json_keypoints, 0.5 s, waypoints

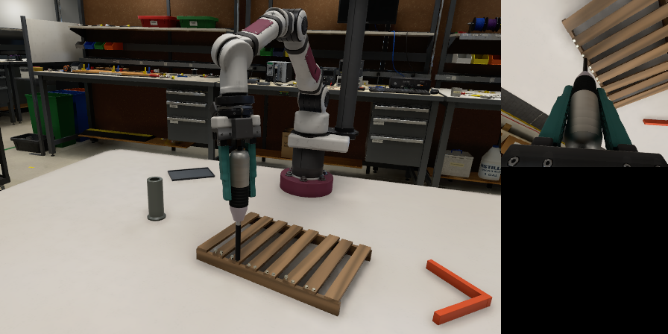R 534 -56 178, 14 12 -98, -64 77 1, 36. Camera 1126 136 428, -91 -27 -31, -29 96 3
{"arm": {"points": [517.1, -70.4, 295.7, 551.7, -77.1, 177.6, 516.0, -34.2, 177.9]}}

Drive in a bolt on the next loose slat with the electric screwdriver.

{"arm": {"points": [516.6, -70.0, 290.2, 548.5, -73.3, 172.3, 519.3, -38.0, 172.3]}}
